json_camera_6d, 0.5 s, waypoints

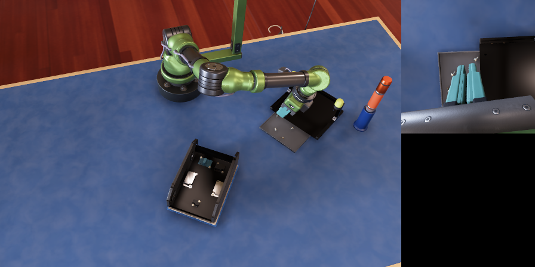R 273 -73 1297, -27 38 88, 58 -67 47, 6. Camera 1086, 0 -57 -82
{"arm": {"position": [0.273, -0.073, 1.297], "rotation": [-0.770, -0.637, 0.039, 0.577, -0.668, 0.470], "gripper": 0.006}}

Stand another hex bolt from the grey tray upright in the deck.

{"arm": {"position": [0.274, -0.098, 1.328], "rotation": [-0.387, -0.770, -0.507, 0.666, -0.614, 0.425], "gripper": 0.003}}
